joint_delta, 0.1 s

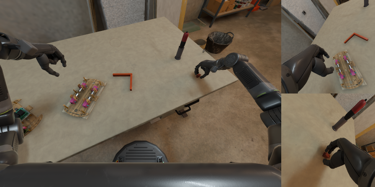R joints 50 50 -44 65 78 -54 -27, 586 -393 25, 0 -1 -100, 89 46 -1, 26, tips 15 27 125, 23 67 125, 6 68 126, -10 40 66, -21 39 60. L joints 35 45 6 126 57 -112 17, 413 329 257, 0 0 -100, -99 17 0, 23, tips 15 -21 124, 16 -74 126, 6 -44 74, -10 -41 66, -21 -39 60. Torso joints 271. Base. Head 0 55. Camera 92 0 586, 53 0 -85, 0 -100 0

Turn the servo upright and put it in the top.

R500500500500500500500491t500505500i500495500m500494500r500500500l500500500 L500500500500500500500501t500500500i500500500m500500500r500500500l500500500 B500500500
